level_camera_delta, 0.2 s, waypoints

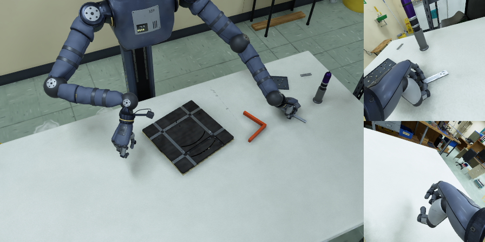R -218 1247 874, 10 99 -5, -39 -1 -92, 13, tips 17 27 106, 17 67 108, 6 43 74, -10 40 66, -21 39 59. L 556 1371 1184, 28 95 -14, -63 7 -77, 2, tips 18 -34 106, 19 -59 107, 7 -45 63, -10 -43 56, -22 -42 51. Base. Camera 1369, 0 77 64, 100 0 0

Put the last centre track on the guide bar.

R501500500500500500501t500500500i500500500m500500500r500500500l501500499 L499489499500501500498t500494497i501506498m500500501r500500500l500500500 B500500500
